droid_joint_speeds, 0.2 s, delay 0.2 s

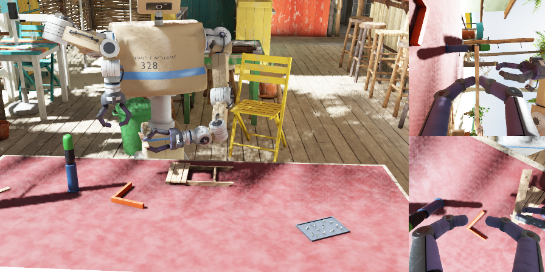R joints 117 34 -117 119 -69 13 82, 348 -245 221, 1 0 -100, 0 100 0, 27, tips 0 -22 130, 0 21 130. L joints 35 -6 -27 39 -67 16 168, 375 -133 156, 0 -100 0, 0 0 100, 0, tips 0 9 144, 0 -8 143. Torso joints 533. Base. Camera 1980 -361 828, -89 26 -37, 28 96 0

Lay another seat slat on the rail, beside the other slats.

[0.00, 0.00, 0.00, 0.01, 0.00, 0.00, 0.00, 0.79, 0.000, 0.000, 0.000, 0.000, 0.000, 0.000, -0.01, 0.00, 0.00, 0.01, 0.00, -0.01, 0.00, 1.00, 0.000, 0.000, 0.000, 0.000, 0.000, 0.000, 0.000, 0.024, 0.040, -0.11]
